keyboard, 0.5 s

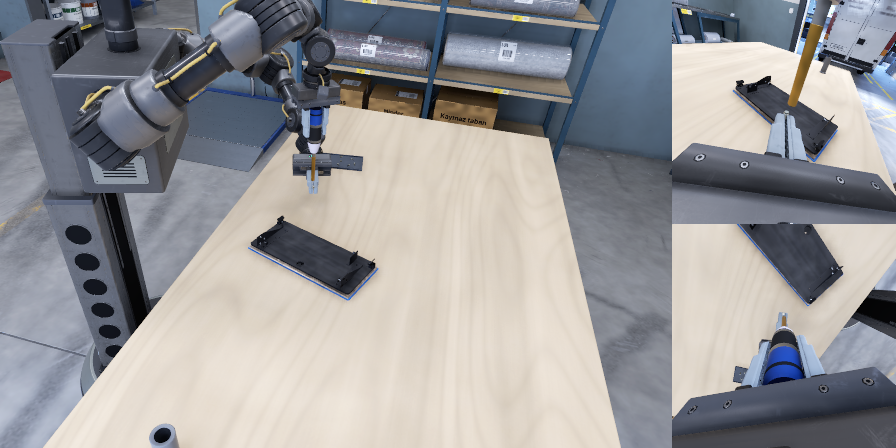R -23 533 1132, 0 100 0, -91 0 -42, 35. L -22 710 1139, 9 23 -97, -100 0 -9, 2. Base. Camera 1575, 3 59 81, 100 -6 0

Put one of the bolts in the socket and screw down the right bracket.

R> f1 s1 x10 L> s1 x2
